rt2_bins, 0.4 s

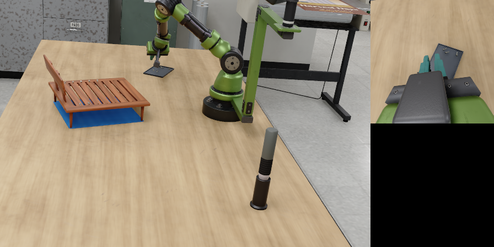R 248 -464 74, 7 -79 -62, -99 -10 2, 15. Camera 432 1802 748, -14 -90 -40, -99 11 10

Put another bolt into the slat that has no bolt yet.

0 128 128 97 127 137 126 228
